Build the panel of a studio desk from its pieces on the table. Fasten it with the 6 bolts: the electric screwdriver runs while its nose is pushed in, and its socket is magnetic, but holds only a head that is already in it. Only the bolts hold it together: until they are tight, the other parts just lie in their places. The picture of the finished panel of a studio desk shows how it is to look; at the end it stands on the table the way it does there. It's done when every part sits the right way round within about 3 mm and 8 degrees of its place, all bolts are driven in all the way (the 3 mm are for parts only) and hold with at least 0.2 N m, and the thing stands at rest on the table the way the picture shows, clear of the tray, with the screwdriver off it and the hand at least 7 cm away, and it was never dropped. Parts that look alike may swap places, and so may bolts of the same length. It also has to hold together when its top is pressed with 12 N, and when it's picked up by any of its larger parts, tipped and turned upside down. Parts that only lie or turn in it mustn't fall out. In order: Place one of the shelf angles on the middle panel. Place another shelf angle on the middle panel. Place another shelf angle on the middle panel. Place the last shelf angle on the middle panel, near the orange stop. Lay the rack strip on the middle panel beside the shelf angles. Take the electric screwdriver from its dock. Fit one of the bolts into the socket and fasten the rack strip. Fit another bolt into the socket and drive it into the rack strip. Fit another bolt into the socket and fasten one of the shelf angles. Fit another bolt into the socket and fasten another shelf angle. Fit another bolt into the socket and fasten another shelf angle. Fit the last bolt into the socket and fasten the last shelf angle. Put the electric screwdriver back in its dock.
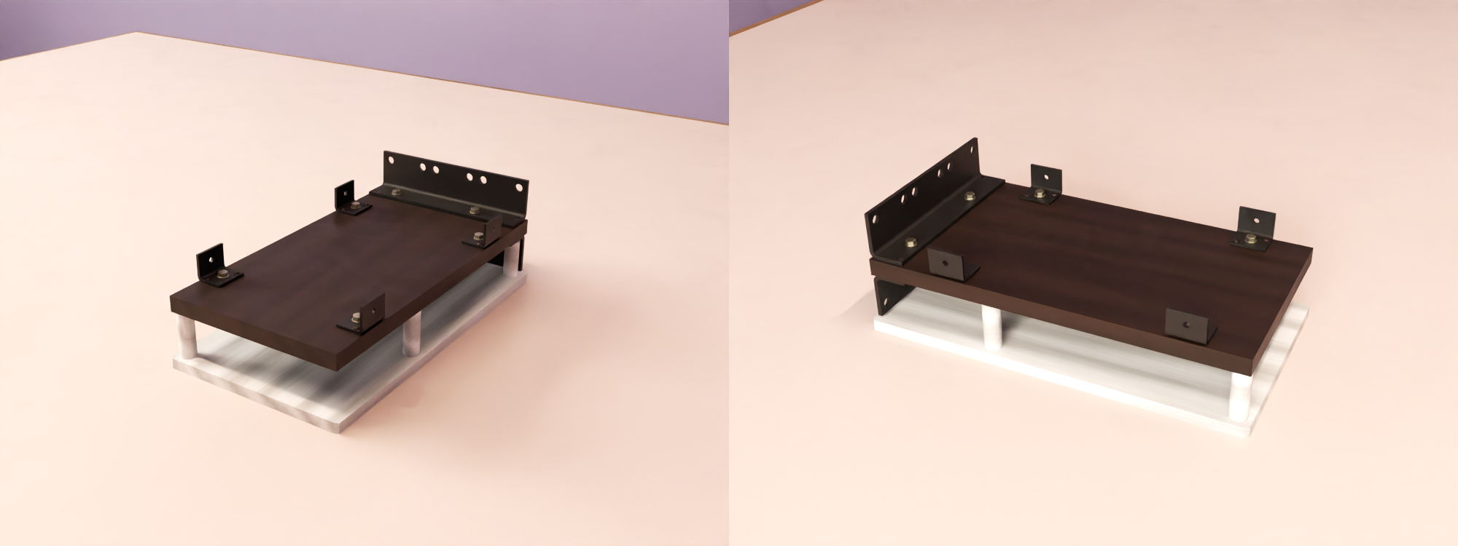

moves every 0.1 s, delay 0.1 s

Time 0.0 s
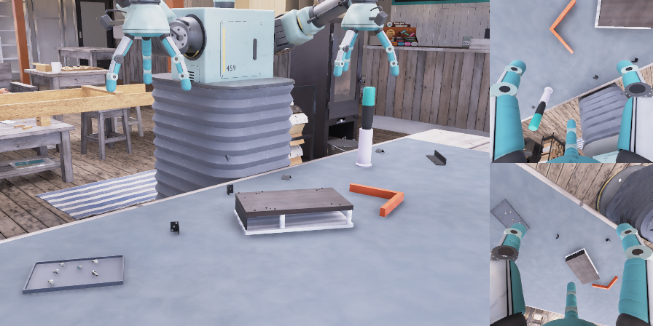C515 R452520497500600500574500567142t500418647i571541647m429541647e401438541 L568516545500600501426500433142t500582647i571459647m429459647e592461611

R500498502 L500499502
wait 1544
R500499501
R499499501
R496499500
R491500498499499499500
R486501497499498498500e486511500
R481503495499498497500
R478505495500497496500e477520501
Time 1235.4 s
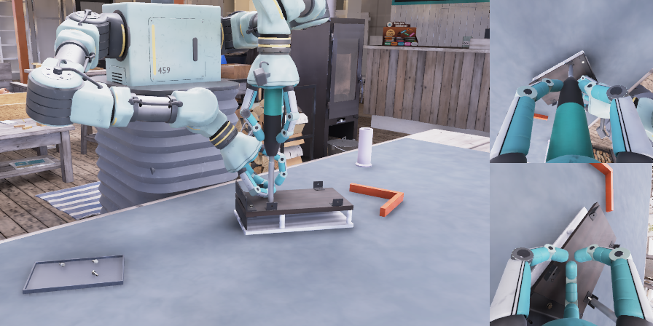C515 R518577503569572504539468414011t500486633i512507633m488507633e414523472 L513542478500600500402500479027t500521646i519488646m481489646e535480545

L501500501t501479489
L500500501t501479489
L500500502t501479489
L500500502t501479489
Lt501479489i467516477
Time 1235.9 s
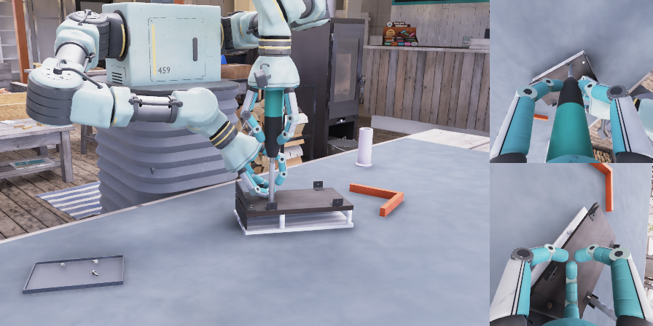C515 R518577503569572504539468414011t500486633i512507633m488507633e414523472 L513542478500600500402500479027t500521646i519488646m481489646e535481545

Lt501479489
Lt501479489
Lt501479490
Lt501479489
Lt501479489
Lt501479489
Lt501479489
Lt501479489
L500499501t501479489
L500496501t501479489
L500494501t501479489
Lt501479489
Lt501479489
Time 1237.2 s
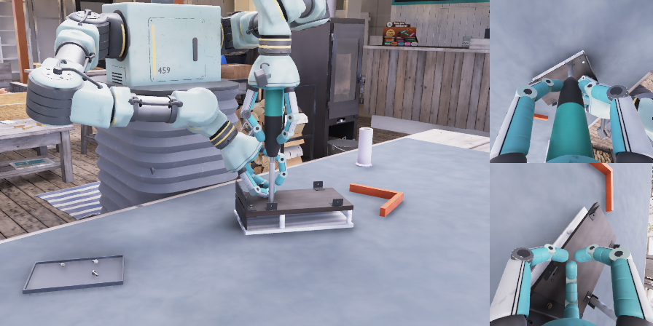C515 R518577503569572504539468414011t500486633i512507633m488507633e414523472 L513542477500600500402500479027t500521646i519489646m481489646e535481545

Lt501479489
Lt501479489
Lt501479489
Rm488497504 Lt501479489
Lt501479489
Lt501479489
Lt501479489
Lt501479489
Lt501479489
Lt501479489
Lt501479489
Lt501479489
Lt501479489
Lt501479489
Lt501479489
Rm488498504 Lt501479489
Lt501479489
Lt501479489
Lt501479489
Lt501479489
Lt501479489
Lt501479489
Lt501479489
Lt501479489
Lt501479489
Lt501479489
Lt501479489
Lt501479489
Lt501479489
Rm489498504 Lt501479489
Lt501479489
Lt501479489
Lt501479489
Lt501479489
Lt501479489
Lt501479489
Lt501479489
Lt501479489
Lt501479489
Lt501479489
Lt501479489
Lt501479489
Lt501479489
Lt501479489
Lt501479489
Lt501479489
Lt501479489
Lt501479489
Lt501479489
Lt501479489
Lt501479489
Lt501479489
Lt501479489
Lt501479489
Lt501479489
Lt501479489
Lt501479489
Lt501479489
Lt501479489
Lt501479489
Lt501479490
Lt501479490
Lt501479489
Lt501479489
Lt501479489
Lt501479489
Lt501479489
Lt501479489
Lt501479489
Lt501479489
Lt501479489
Lt501479489
Lt501479489
Lt501479489
Lt501479489
Lt501479489
Lt501479489
Lt501479489
Lt501479489
Lt501479489
Lt501479489
Lt501479489
Lt501479489
Lt501479489
Lt501479489
Lt501479489
Rm489498505 Lt501479489
Lt501479489
Lt501479489
Lt501479489
Rm489498503 Lt501479489
Lt501479489
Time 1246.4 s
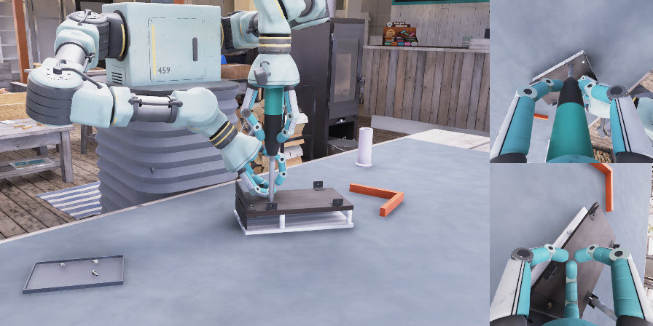C515 R518577503569572504539468414011t500486633i512507633m489507633e414523472 L513541477500600500402500479027t500521646i519489646m481489646e535480545

Lt501479489
Lt501479489
Lt501479489
Rm488498503 Lt501479489
Lt501479489
Lt501479489
Lt501479489
Lt501479489
Lt501479489
Lt501479489
Lt501479489
Lt501479489
Lt501479490m532515478
Lt501479490
Rm488498504 Lt501479489
Lt501479489
Lt501479489
Lt501479489
Lt501479489
Lt501479489
Lt501479489
Lt501479489
Lt501479489
Lt501479489
Lt501479489
Lt501479489
Lt501479489
Lt501479489
Lt501479489
Lt501479489
Lt501479489
Rm488499504 Lt501479489
Lt501479489
Lt501479489
Lt501479489
Lt501479489
Lt501479489
Lt501479489
Lt501479489
Lt501479489
Lt501479489
Lt501479489
Lt501479489
Rm488498505 Lt501479489
Lt501479489
Lt501479489
Lt501479489
Rm488498504 Lt501479489
Lt501479489
Rm488498503 Lt501479489
Lt501479489
Lt501479489
Lt501479489
Lt501479489
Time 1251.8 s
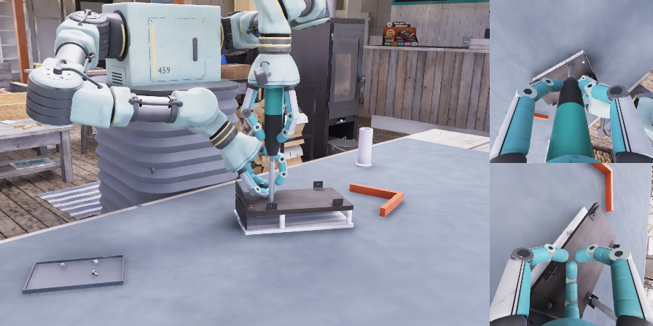C515 R518577503569572504539468414011t500486633i512507633m488507633e414523472 L513541477500600500402500479027t500521646i519489646m481489646e535480545

Lt501479489
Lt501479489
Lt501479489
Lt501479489
Lt501479489
Lt501479489
Lt501479489
Lt501479489
Lt501479489
Lt501479489
Lt501479489
Lt501479489
Lt501479489
Lt501479489
Lt501479489
Lt501479489
Lt501479489
Lt501479489
Lt501479489
Rm488498503 Lt501479489
Lt501479489
Lt501479489
Lt501479489
Lt501479489
Rm488499504 Lt501479489
Lt501479489
Lt501479489
Rm488498505 Lt501479489
Lt501479489
Lt501479489
Lt501479489
Rm489498504 Lt501479489
Lt501479489
Lt501479489
Lt501479489
Lt501479489
Lt501479489
Lt501479489
Lt501479489
Lt501479489
Lt501479489
Lt501479489
Lt501479489
Lt501479489
Lt501479489
Rm489498503 Lt501479489
Lt501479489
Lt501479489
Lt501479489
Lt501479489
Lt501479489
Lt501479489
Rm489498504 Lt501479489
Lt501479489
Lt501479489
Lt501479489
Lt501479489
Lt501479489
Lt501479489
Lt501479489
Lt501479489
Lt501479489
Rm488499504 Lt501479489
Lt501479489
Lt501479489
Lt501479489
Rm488498505 Lt501479489
Lt501479489
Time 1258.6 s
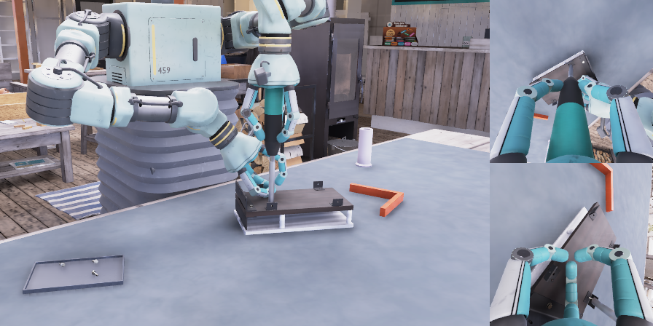C515 R518577503569572504539468414011t500486633i512507633m488507633e414523472 L513541477500600500402500479027t500521646i519489646m481489646e535480545

Lt501479489
Lt501479489
Lt501479489
Lt501479489
Rm489498503 Lt501479489
Lt501479489
Lt501479489
Lt501479489
Lt501479489
Lt501479489
Lt501479489
Lt501479489
Lt501479489
Lt501479489
Lt501479489
Lt501479489
Lt501479489
Lt501479489
Lt501479489
Lt501479489
Lt501479489
Lt501479489
Lt501479489
Lt501479489
Lt501479489
Lt501479489
Lt501479489
Lt501479489
Lt501479489
Lt501479489
Lt501479489
Lt501479489
Lt501479489
Lt501479489
Lt501479489
Lt501479489
Lt501479489
Lt501479489
Rm488499503 Lt501479489
Lt501479489
Lt501479489
Lt501479489
Lt501479489
Lt501479489
Lt501479489
Rm489498504 Lt501479489
Lt501479489
Rm488498505 Lt501479489
Lt501479489
Lt501479489
Lt501479489
Rm489498504 Lt501479489
Lt501479489
Lt501479489
Lt501479489
Lt501479489
Lt501479489
Lt501479489
Lt501479489
Lt501479489
Lt501479489
Lt501479489
Lt501479489
Rm489498504 Lt501479489
Lt501479489
Lt501479489
Lt501479489
Lt501479489
L500498501t501479489
L500499501t501479489
L499500500t501479489
L499500501t501479489
L499500501t501479489
L500500502t501479489
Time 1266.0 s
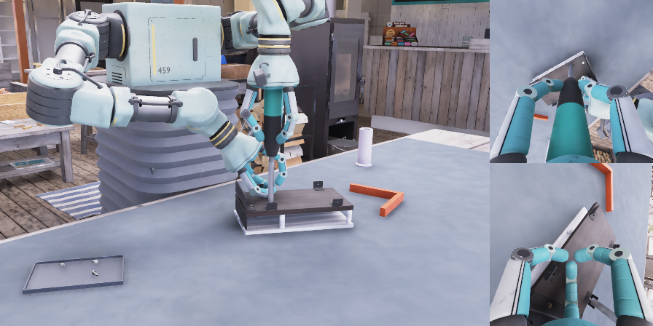C515 R518577503569572504539468414011t500486633i512507633m488507633e414523472 L513542477500600500402500479027t500521646i519489646m481489646e534481544

L500501502t501479489
L500501502t501479489
Lt501479489
L500499501t501479489
Lt501479489
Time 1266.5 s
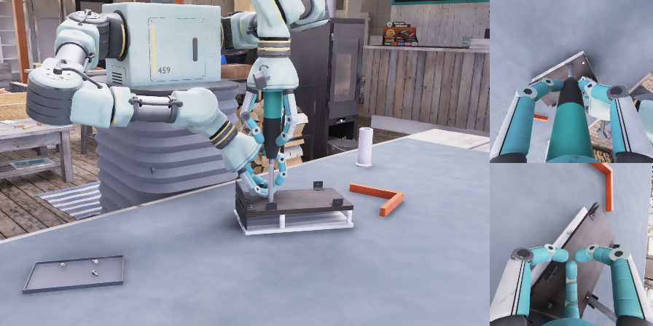C515 R518577503569572504539468414011t500486633i512507633m488507633e414523472 L513543477500600500402500479027t500521646i519489646m481489646e535481544

Lt501479489
Lt501479489
Lt501479489
Lt501479489
Lt501479489
Lt501479489
L500499502t501484492i474513484m525511485
L500500502t500494498i490505496m509504496
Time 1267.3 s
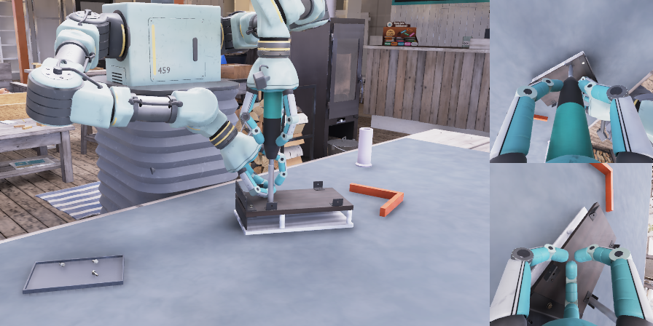C515 R518577503569572504539468414011t500486633i512507633m488507633e414523472 L513543477500600500402500479027t500521646i519489646m481489646e535481544

L501500503499500501500t500501500i501500500m499500500
Lt500502500i501499500m499499500
hold
L500496502
L500493501
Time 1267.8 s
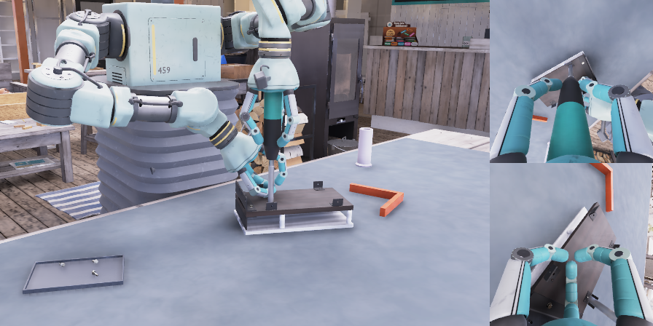C515 R518577503569572504539468414011t500486633i512507633m488507633e414523472 L513543478499600499402499479033t500524646i521487647m479488647e536482545

L501490501m501501499
L500490502i499501499
L500493502t500499499m502501499
hold
Lt500498500i498501500
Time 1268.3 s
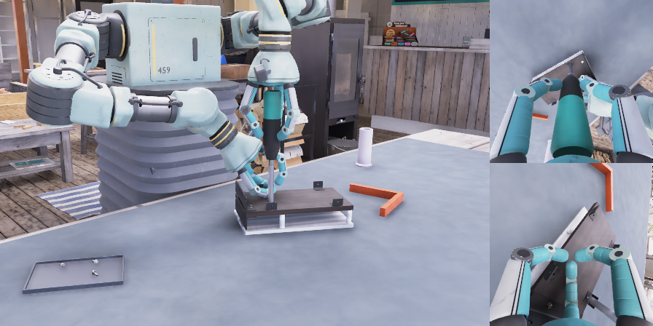C515 R518577503569572504539468414011t500486633i512507633m488507633e414523472 L513540478499600499402499479033t500524646i521487646m479488646e536480545

Lt500493498i490506496m510505496
Lt500484494i480512490m520512490
Lt500478488i472516482m528516482
Lt500479489i473515483m526515483
hold
hold
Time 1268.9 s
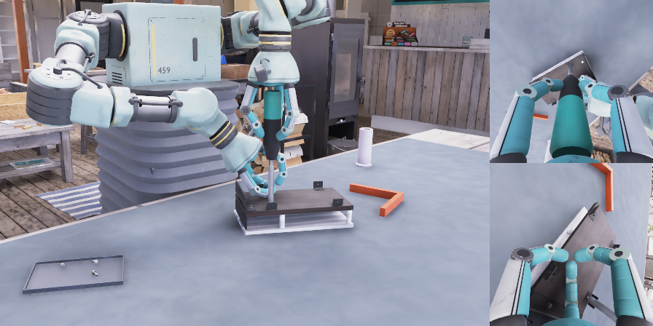C515 R518577503569572504539468414011t500486633i512507633m489507633e414523472 L513540478499600499402499479028t500521645i520489646m481489645e536480545

Rm490498503
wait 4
Rm489498504
hold
hold
hold
L501500502i473514483
L501501502
L501503502
L500503501
hold
L500502500501501500500
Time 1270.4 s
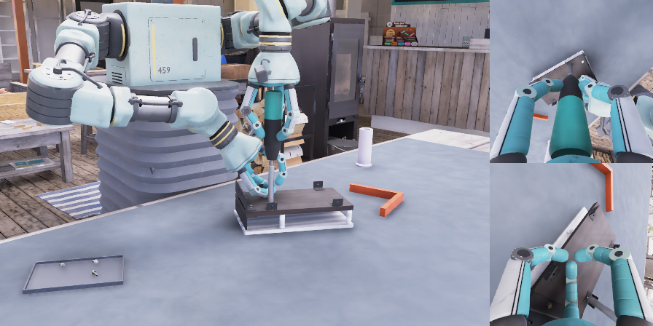C515 R518577503569572504539468414011t500486633i512507633m488507633e414523472 L513541478499600499402499479028t500521645i519488645m481489645e536480545

hold
L500502501
hold
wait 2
L500503501
L500503501500501500500
